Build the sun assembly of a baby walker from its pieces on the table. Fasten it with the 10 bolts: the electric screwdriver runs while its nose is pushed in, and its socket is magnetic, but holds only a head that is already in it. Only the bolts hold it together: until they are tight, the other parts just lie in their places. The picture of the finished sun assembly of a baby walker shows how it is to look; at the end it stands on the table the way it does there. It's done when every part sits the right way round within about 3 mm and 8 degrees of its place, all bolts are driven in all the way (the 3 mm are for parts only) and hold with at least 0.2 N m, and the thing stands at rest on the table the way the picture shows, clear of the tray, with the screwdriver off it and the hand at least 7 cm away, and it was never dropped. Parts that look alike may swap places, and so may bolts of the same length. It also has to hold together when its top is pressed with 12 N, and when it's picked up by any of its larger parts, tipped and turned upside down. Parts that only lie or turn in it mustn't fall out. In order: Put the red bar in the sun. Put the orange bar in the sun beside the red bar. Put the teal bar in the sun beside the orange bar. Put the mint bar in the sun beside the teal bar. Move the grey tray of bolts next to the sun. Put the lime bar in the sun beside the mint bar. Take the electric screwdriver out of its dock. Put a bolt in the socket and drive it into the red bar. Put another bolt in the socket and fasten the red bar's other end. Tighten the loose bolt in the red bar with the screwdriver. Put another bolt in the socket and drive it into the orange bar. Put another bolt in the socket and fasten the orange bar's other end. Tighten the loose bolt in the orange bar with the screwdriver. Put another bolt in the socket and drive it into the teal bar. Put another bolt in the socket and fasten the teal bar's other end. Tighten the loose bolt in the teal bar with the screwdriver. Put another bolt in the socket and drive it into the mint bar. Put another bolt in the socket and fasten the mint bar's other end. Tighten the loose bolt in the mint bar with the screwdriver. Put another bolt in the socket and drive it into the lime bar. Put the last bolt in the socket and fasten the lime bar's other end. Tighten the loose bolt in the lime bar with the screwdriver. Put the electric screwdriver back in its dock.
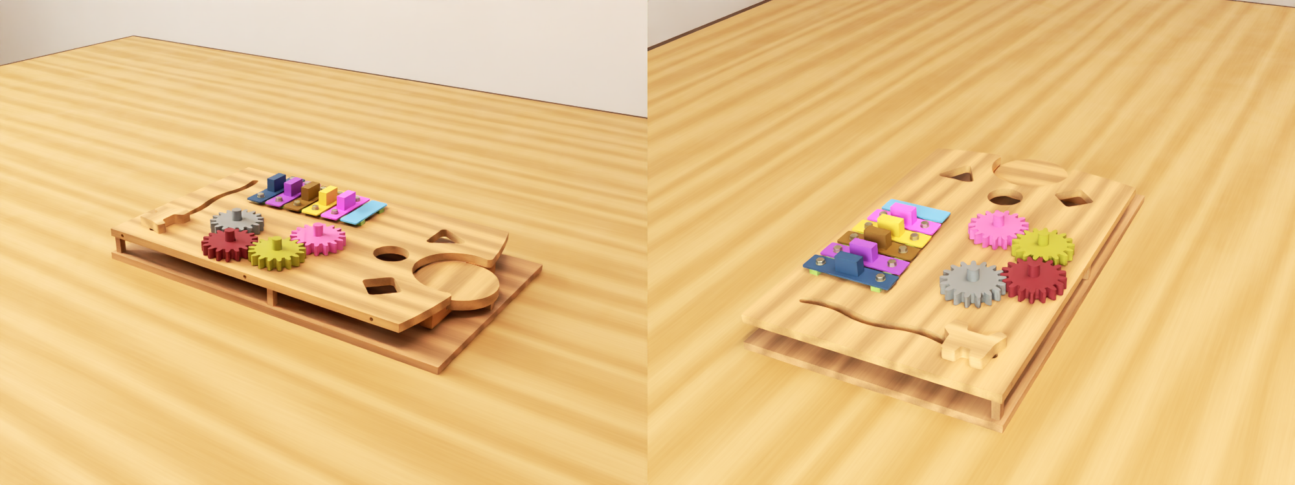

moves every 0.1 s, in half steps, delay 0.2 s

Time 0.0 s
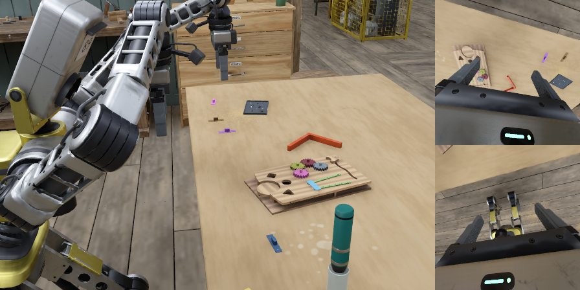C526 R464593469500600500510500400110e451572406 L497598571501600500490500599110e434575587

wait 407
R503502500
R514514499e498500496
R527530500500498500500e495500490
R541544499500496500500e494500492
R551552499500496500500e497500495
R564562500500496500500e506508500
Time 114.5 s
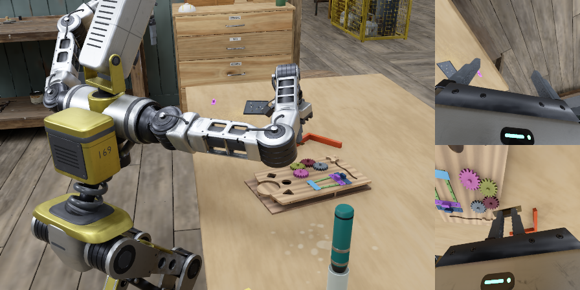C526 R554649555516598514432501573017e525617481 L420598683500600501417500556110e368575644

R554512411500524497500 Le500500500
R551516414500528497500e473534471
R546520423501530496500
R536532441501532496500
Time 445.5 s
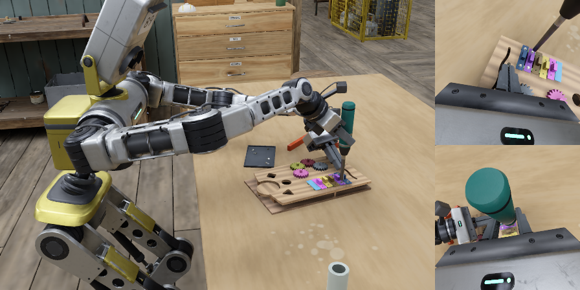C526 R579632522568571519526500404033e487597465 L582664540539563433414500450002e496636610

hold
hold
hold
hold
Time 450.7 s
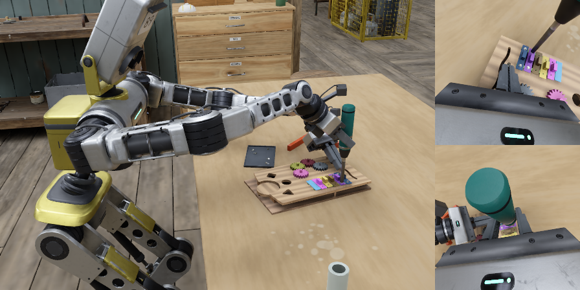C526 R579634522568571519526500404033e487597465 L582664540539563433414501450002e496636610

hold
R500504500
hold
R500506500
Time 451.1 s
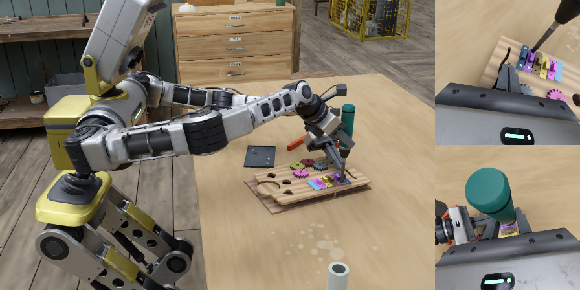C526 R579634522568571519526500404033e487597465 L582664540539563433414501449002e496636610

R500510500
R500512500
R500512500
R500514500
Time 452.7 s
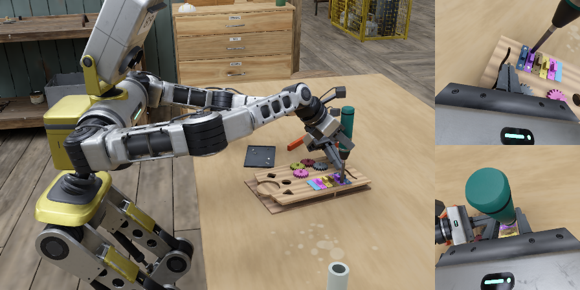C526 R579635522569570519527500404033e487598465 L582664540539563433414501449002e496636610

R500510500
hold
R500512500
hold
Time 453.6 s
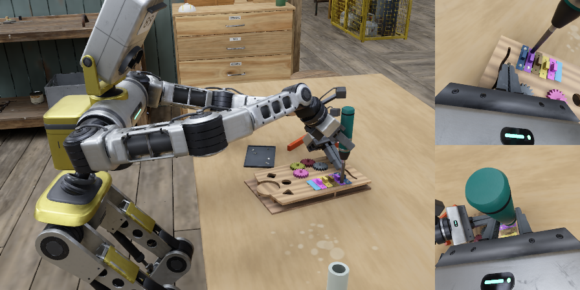C526 R579635522568571519526500404033e487598465 L582664540540563433414501449002e496636610

R500500500
hold
hold
hold
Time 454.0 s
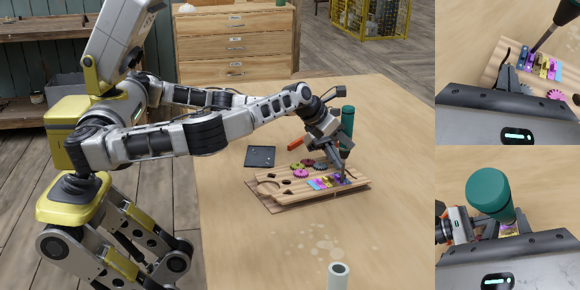C526 R579635522568570519526500404033e487598465 L582664540539563433414501449002e496636610

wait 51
R500500500500498500500
R500500500500494500500
R502500501500492500500
R502500501500492500500
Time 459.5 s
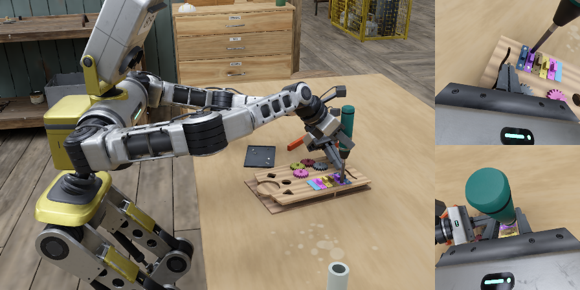C526 R579634522568570519528500404033e487598464 L582664540539563433414501449002e496636610

R502498501
hold
R500494500
R500492500
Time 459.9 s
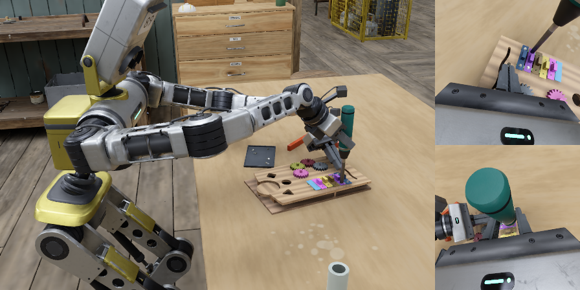C526 R579635522567571522532500405033e487599464 L582664540539563433414501450002e496636610

R500486500
R500482500
R500488500500500500500
hold
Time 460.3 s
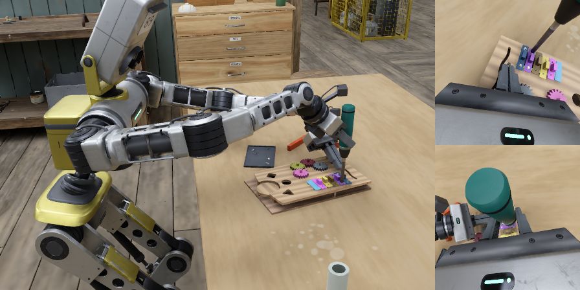C526 R579632522567570522532500405033e487598464 L582664540539563433414500450002e496636610

hold
L500502500
L499488502
L494468500
L476450500
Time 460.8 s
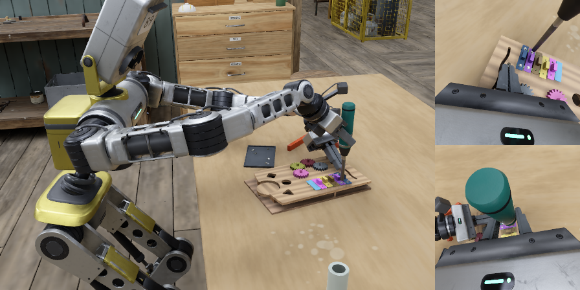C526 R579633522567571522532500405033e487598464 L582664540539564434414500450002e496635610

R498492499 L455448500
R497478500 L431464500
R495462506500498500500 L413478499
R479450521500496500500 L412486497
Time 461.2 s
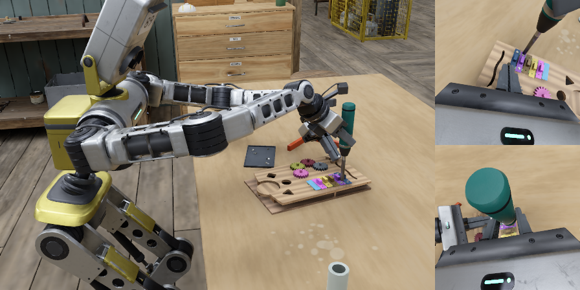C526 R579631522567571522532500405033e487597464 L572653541540564434414501449002e494633620

R461446538500496500500 L420488497
R447444552501496498500 L428490498
R436450564501496498500e486456509 L436490503499502502500
R428456567500496500500 L450492520490512499500
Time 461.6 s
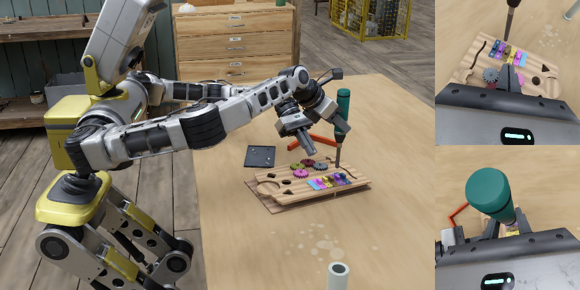C526 R574621528566571524534500406033e485591465 L556651540539563434414501449002e489634631

R427460569500496500500 L463496539481522497500
R427466569500496500500 L467500556477526496500
R427470569500496500500 L466498566476526495500
R427472569500496500500 L465496570474526493500
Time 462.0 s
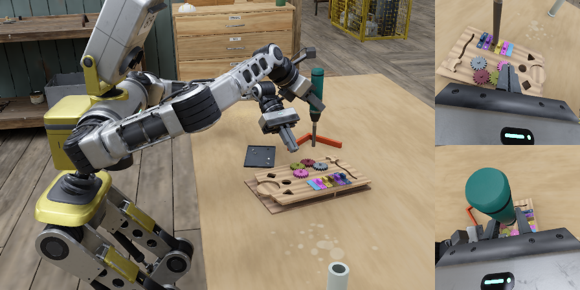C526 R558612543566570526537500407033e482582469 L546649546533557424409497459002e480638642

R432478565500496500500 L463498569474526493500
R437488559500496500500 L464500562476526495500
R445498553500494500500 L468500552474524493500
R457512540500494500500 L474500533474524493500
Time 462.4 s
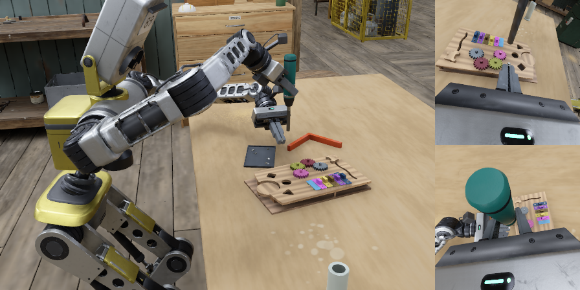C526 R542607557565570528539500408033e480576476 L538649561519540410403496478002e468643651

R471524527 L480500514475522492500
R485524514500498500500 L487500497480518493500
R495518506 L492502488486512495500
R499510502 L498502487493506499500
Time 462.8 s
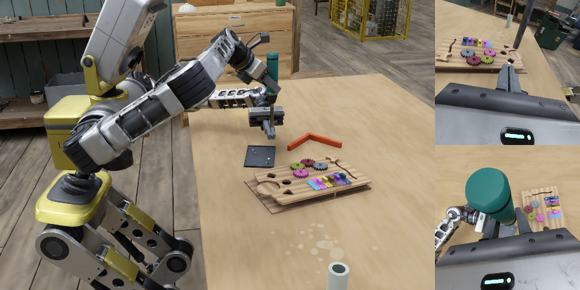C526 R534610565564570530542500409033e480576479 L533649567505521402400499495002e465649650

R499506502 L499502492
L500502494
R500502500 L501502496
L501500498
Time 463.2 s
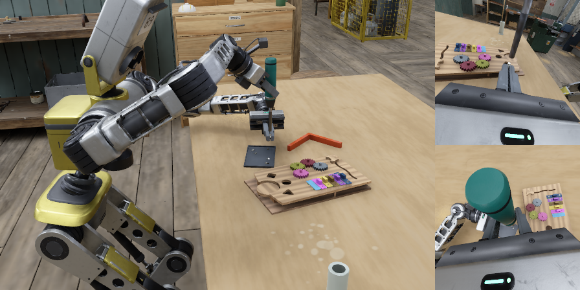C526 R534613566564571530543500410033e481576479 L532649565501517401400500499002e466651648

hold
R498498499
hold
hold
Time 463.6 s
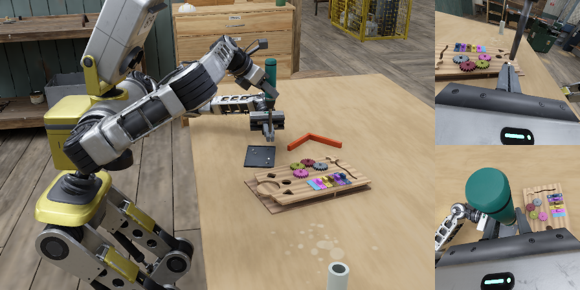C526 R534613566564571530543500410033e481577479 L532650565501517401400500499002e466651648

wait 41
R499500502500500497500
R497506503498500496500
R498510506495500496500
R499508504e496496507
R499504502
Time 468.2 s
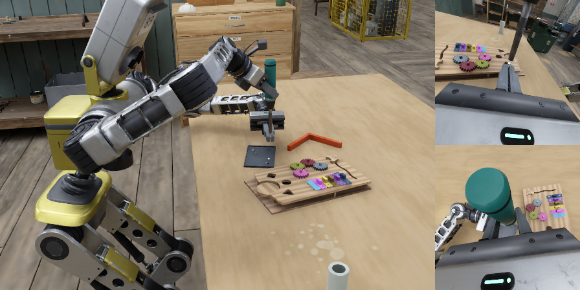C526 R533614566565570529543498410033e481576480 L532650565501517401400500499002e466651648

R498500499 L500498500
R498500499
hold
R500500500
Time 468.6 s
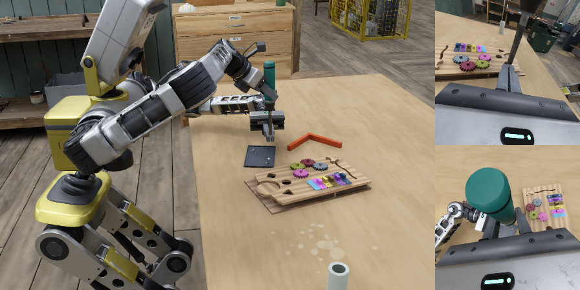C526 R533616567566570529543497410033e481576481 L532650565501517401400500499002e466651648

hold
R500502500
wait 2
R498500499
hold
R500500500
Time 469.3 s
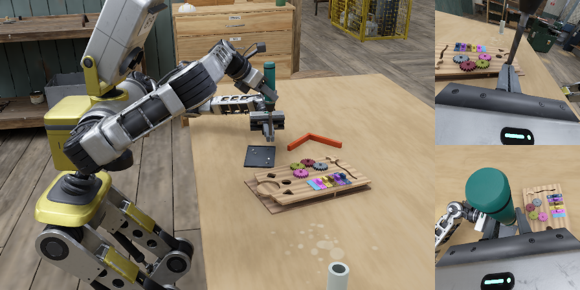C526 R533616567566570529543497410033e481576480 L532650565501517401400500499002e466651648

hold
R499502502
R500504500
R500508500
